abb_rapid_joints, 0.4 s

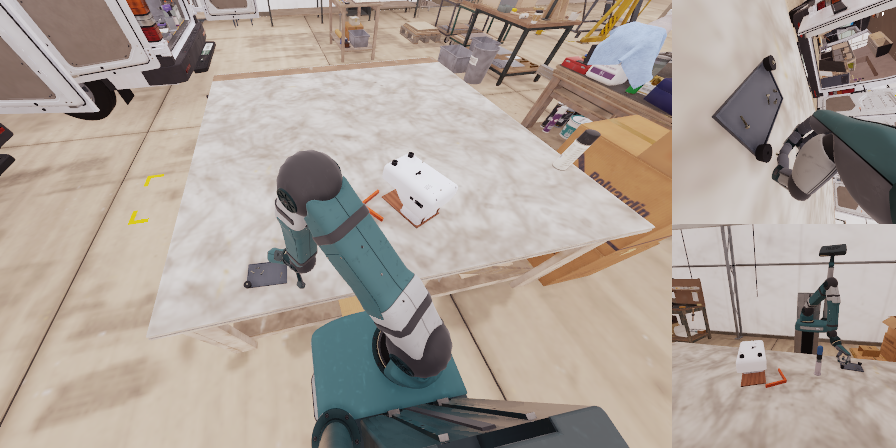R joints -37 43 131 -42 -46, 455 285 37, 52 -15 -84, 30 95 2, 0, tips 18 41 106, 19 53 107, 7 45 62. Torso joints 619. Base. Camera 13 161 801, 59 -10 -80, -17 -99 0
MoveAbsJ [-37.5,42.5,130.8,-41.9,-46.1], vmax, fine, tool0;
g_MoveTo 0.0;
Set_thumb [17.7,40.7,105.8];
Set_index [19.4,53.4,107.5];
Set_middle [6.5,44.9,62.4];
Set_torso [618.5];
Set_base [0.0,0.0,0.0];

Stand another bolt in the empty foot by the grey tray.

MoveAbsJ [-38.7,46.5,132.7,-54.4,-61.0], vmax, fine, tool0;
Set_thumb [18.4,44.4,104.1];
Set_index [19.9,50.7,105.8];
Set_middle [6.5,44.9,62.3];
